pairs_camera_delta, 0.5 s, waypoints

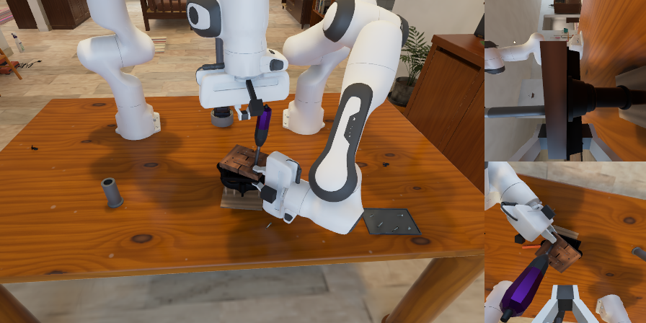R 4 -111 671, -1 78 63, -97 15 -19, 0. L 42 42 804, -81 -37 45, -1 78 63, 32. Camera 669, 1 -78 -63

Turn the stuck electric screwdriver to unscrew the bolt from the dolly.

R: position x=+13 y=+3 z=+5 rotation rx=-0.1 ry=+0.0 rz=+0.0 | L: position x=+0 y=-1 z=+0 rotation rx=-0.1 ry=+0.2 rz=+0.1 grip=-31
